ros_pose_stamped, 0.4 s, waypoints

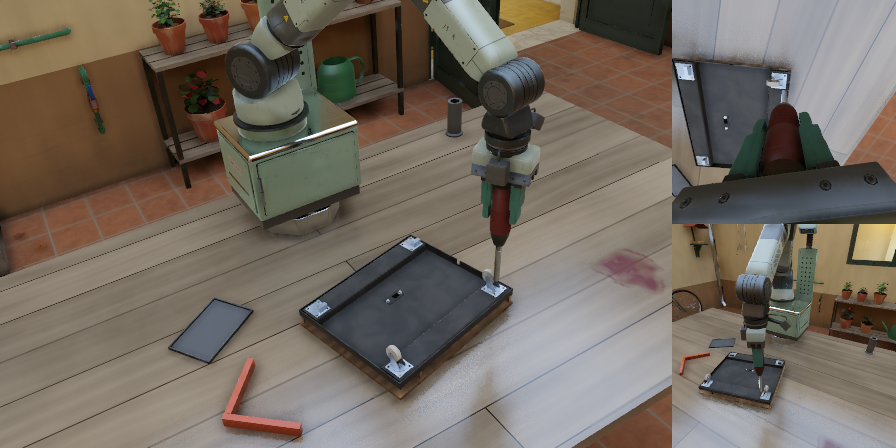R 520 157 230, 1 -1 -100, 87 50 0, 35. Camera 1191 -469 869, -73 35 -58, 48 87 -9
pose: {position: {x: 0.5203, y: 0.1568, z: 0.2297}, orientation: {x: 0.501, y: 0.865, z: -0.002, w: 0.005}}
gripper: {position: 0.0354}

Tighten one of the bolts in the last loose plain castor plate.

pose: {position: {x: 0.5220, y: 0.1579, z: 0.2052}, orientation: {x: 0.501, y: 0.865, z: -0.002, w: 0.005}}
gripper: {position: 0.0004}
